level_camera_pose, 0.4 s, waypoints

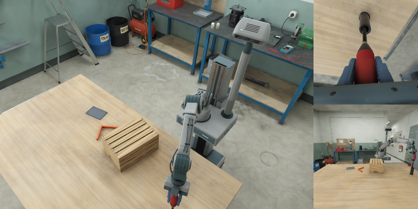R 101 1088 495, -11 94 -32, 95 0 -32, 37. Base. Camera 1351, 1 68 73, 100 -2 0
R525772374489594468595500468037 B500500500

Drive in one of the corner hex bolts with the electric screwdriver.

R519762411483595474584500446027
